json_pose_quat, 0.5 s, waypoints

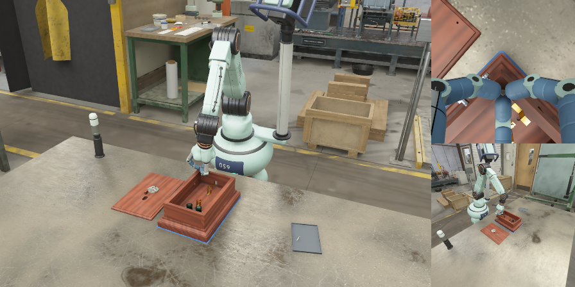R 332 -10 100, -25 -23 -94, -25 95 -17, 6, tips 0 -11 132, 10 6 132, -9 5 132. Base. Camera 1558 566 907, -82 -34 -45, -39 92 2
{"arm": {"position": [0.332, -0.010, 0.100], "rotation": [0.140, 0.112, -0.978, 0.102], "gripper": 0.006, "thumb": [0.000, -0.011, 0.132], "index": [0.010, 0.006, 0.132], "middle": [-0.009, 0.005, 0.132]}, "base": [0.000, 0.000, 0.000]}

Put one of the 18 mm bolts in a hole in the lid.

{"arm": {"position": [0.333, -0.008, 0.100], "rotation": [0.141, 0.111, -0.979, 0.099], "index": [0.010, 0.007, 0.133], "middle": [-0.010, 0.006, 0.133]}}
